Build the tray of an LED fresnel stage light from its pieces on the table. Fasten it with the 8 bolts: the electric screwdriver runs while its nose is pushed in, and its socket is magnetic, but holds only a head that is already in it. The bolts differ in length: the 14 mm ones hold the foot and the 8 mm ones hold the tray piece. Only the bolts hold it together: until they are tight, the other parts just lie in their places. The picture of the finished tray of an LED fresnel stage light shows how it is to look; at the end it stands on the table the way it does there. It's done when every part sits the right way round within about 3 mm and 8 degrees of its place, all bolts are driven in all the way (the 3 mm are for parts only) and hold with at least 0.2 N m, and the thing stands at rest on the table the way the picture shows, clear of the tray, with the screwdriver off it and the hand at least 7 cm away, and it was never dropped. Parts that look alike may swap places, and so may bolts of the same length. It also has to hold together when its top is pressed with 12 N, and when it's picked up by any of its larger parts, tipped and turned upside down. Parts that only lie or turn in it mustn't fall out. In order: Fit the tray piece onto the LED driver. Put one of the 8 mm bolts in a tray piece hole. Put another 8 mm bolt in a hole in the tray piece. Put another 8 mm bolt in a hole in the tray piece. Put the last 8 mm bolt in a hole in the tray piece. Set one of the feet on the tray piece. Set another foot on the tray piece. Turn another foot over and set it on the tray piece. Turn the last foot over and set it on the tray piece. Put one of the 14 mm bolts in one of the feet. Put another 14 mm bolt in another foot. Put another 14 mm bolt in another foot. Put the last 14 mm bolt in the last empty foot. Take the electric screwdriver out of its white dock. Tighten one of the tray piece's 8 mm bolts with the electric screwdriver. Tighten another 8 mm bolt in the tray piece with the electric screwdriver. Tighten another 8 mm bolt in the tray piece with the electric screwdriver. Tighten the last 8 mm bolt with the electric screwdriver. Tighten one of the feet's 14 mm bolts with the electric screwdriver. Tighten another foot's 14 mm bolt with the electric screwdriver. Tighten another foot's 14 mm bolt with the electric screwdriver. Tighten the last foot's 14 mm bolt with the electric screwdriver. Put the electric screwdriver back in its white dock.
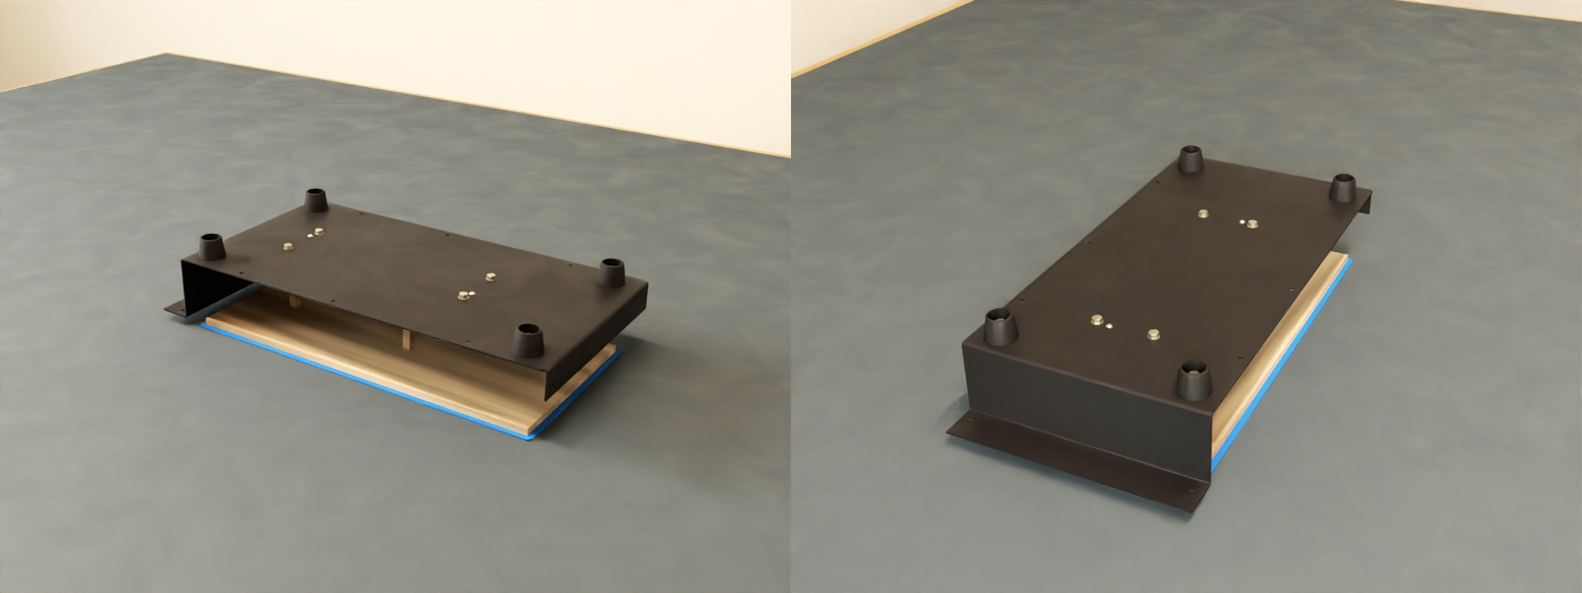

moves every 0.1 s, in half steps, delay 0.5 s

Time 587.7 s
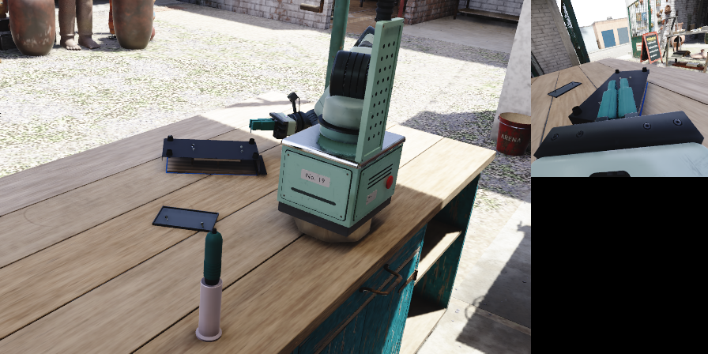C524 R501649689410493457457500590006e585583686

R500502500
hold
hold
hold
hold
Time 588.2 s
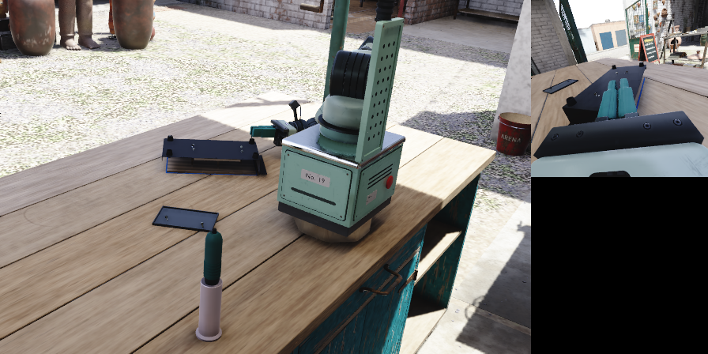C524 R502654690409492458458499591006e585589685

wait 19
R500502500
R502504500
hold
R500502500
R500504500
R500506498
hold
R500504498500500500500
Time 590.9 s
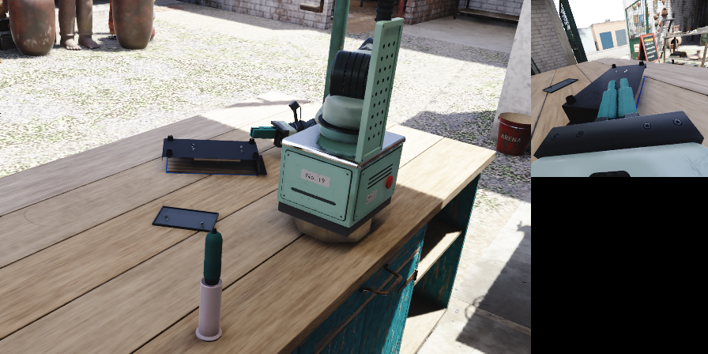C524 R502655690409492458458500591006e585589685

hold
hold
hold
hold
hold
